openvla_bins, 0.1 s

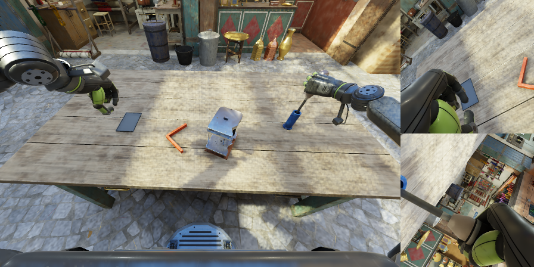R 497 -223 640, 35 -52 78, -94 -22 27, 0, tips 16 42 123, 22 49 125, 6 43 122, -12 47 121, -27 46 108. L -278 -79 457, 0 64 77, 0 77 -64, 5, tips 18 -33 107, 18 -61 108, 6 -44 74, -10 -40 66, -21 -39 60. Base. Head 0 50. Camera 582, 0 -64 -77

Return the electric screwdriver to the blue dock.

128 129 129 128 128 128 0 128 128 128 128 128 128 128 128 128 128 128 128 128 128 128 128 128 128 128 128 128 13 128 128 128 128 128 128 128 128 128 128 128 128 128 128 128 128 128 128 128 128
